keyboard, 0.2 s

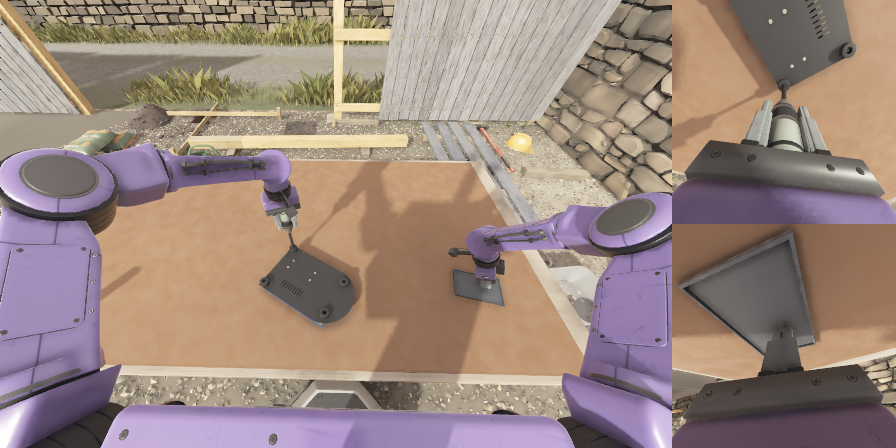R 490 701 329, 39 90 -17, 40 0 92, 2. L -151 543 451, 1 100 -1, -95 0 -32, 34. Base. Camera 721, 0 77 64, 100 0 0

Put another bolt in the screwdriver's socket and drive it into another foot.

R> x2 L> a1 f1 s1 x24
